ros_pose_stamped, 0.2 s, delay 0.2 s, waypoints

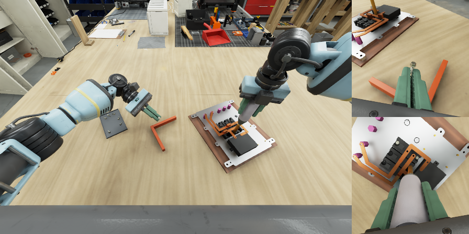R 490 -248 175, 0 0 -100, -25 -97 0, 36. L 536 78 81, -45 -77 -45, -77 59 -24, 3. Base. Head 0 52. Camera 197 0 521, 61 0 -79, 0 -100 0
right_pose: {position: {x: 0.4903, y: -0.2480, z: 0.1755}, orientation: {x: 0.992, y: -0.128, z: 0.000, w: 0.001}}
right_gripper: {position: 0.0358}
left_pose: {position: {x: 0.5362, y: 0.0782, z: 0.0814}, orientation: {x: 0.320, y: -0.790, z: 0.320, w: 0.414}}
left_gripper: {position: 0.0027}
base: {forward: 0.0000, left: 0.0000, turn_left: 0.000}
head: {pan: -0.001, tilt: 0.909}

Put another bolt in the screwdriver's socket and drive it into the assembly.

right_pose: {position: {x: 0.4900, y: -0.2486, z: 0.1713}, orientation: {x: 0.992, y: -0.128, z: 0.000, w: 0.003}}
right_gripper: {position: 0.0196}
left_pose: {position: {x: 0.5262, y: 0.0082, z: 0.0934}, orientation: {x: 0.386, y: -0.669, z: 0.317, w: 0.551}}
left_gripper: {position: 0.0000}
base: {forward: 0.0000, left: -0.0002, turn_left: 0.000}
